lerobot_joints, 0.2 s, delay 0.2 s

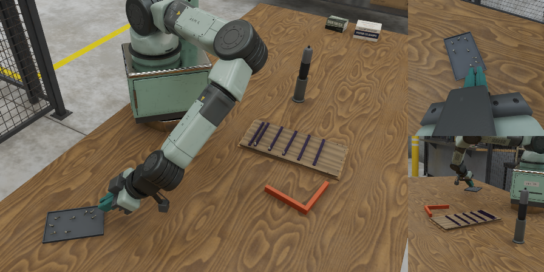R joints -30 82 -52 99 21 38 88, 405 -233 53, -31 -65 -69, -95 29 15, 6. Camera 1068 -148 809, -74 19 -65, 24 97 1
{"j1.pos": -29.9, "j2.pos": 82.0, "j3.pos": -51.9, "j4.pos": 98.7, "j5.pos": 21.3, "j6.pos": 37.6, "j7.pos": 87.8, "grip.pos": 7}

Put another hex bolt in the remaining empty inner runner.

{"j1.pos": -33.5, "j2.pos": 70.9, "j3.pos": -44.1, "j4.pos": 103.5, "j5.pos": 20.2, "j6.pos": 41.0, "j7.pos": 78.7, "grip.pos": 0}
